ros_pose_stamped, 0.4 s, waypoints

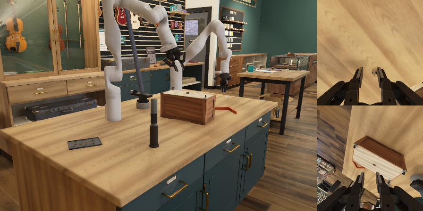R 414 -142 338, 13 49 -86, -83 -42 -36, 28. L 307 692 78, 6 -7 -100, -75 65 -9, 34. Camera 1226 -1304 464, -62 75 -24, 77 64 1
right_pose: {position: {x: 0.4141, y: -0.1425, z: 0.3376}, orientation: {x: -0.840, y: 0.475, z: 0.066, w: 0.253}}
right_gripper: {position: 0.0279}
left_pose: {position: {x: 0.3071, y: 0.6924, z: 0.0785}, orientation: {x: -0.415, y: 0.908, z: -0.045, w: 0.013}}
left_gripper: {position: 0.0335}

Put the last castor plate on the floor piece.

right_pose: {position: {x: 0.4141, y: -0.1426, z: 0.3377}, orientation: {x: -0.840, y: 0.475, z: 0.065, w: 0.253}}
left_pose: {position: {x: 0.3087, y: 0.7052, z: 0.0740}, orientation: {x: -0.212, y: 0.973, z: -0.083, w: 0.047}}
left_gripper: {position: 0.0315}
